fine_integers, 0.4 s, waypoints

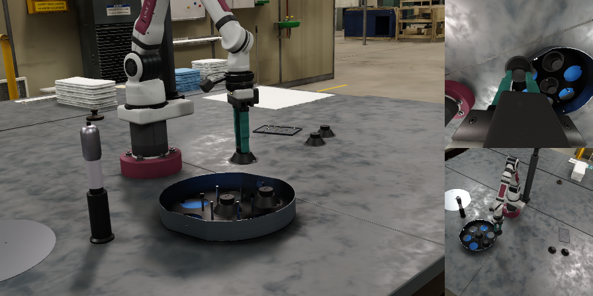R 317 54 114, 0 1 -100, 91 -42 -1, 30. Camera 1169 -741 435, -73 63 -27, 66 75 -5
31723,5403,11410,-26378,-16844,-119,2974

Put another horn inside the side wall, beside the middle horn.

30884,-6748,10791,-26890,-16368,68,9
